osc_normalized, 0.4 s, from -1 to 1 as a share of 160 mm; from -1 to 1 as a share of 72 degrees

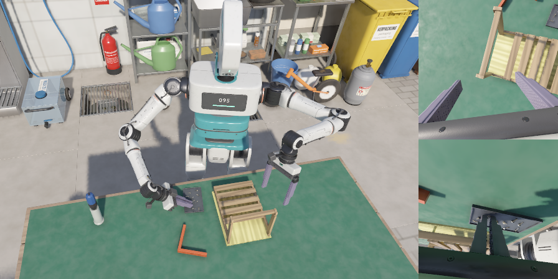R 398 -135 20, -22 69 -69, -95 -30 0, 6. L 489 234 280, 29 -12 -95, -77 -62 -16, 116. Base. Camera 1306 -53 1395, -71 0 -71, -5 100 4

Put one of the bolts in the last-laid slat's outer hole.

[-0.010, -0.003, 0.051, 0.000, 0.000, 0.000, 1.00, 0.000, 0.000, 0.000, 0.000, 0.000, 0.000, -0.81, 0.000, 0.000, 0.000]
